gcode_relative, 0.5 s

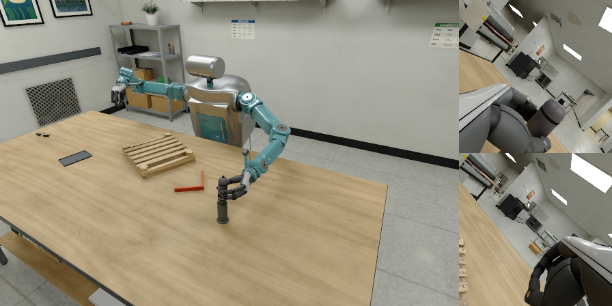R 574 -320 262, 40 14 -90, 85 31 43, 0, tips 17 41 107, 20 51 108, 7 45 63. L 796 454 142, 76 -64 -7, -64 -76 0, 24, tips 15 -28 124, 23 -66 125, 7 -67 125. Base. Camera 1489 902 761, -75 -44 -49, -50 87 -2

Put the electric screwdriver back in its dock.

T2 G91 G1 X0.0 Y0.0 Z0.0 A0.0 B0.0 C0.0 S28.7
T2 M100 (thumb) -4.8 38.9 15.3
T2 M100 (index) 2.6 -21.3 6.9
T2 M100 (middle) 1.3 -22.7 10.4
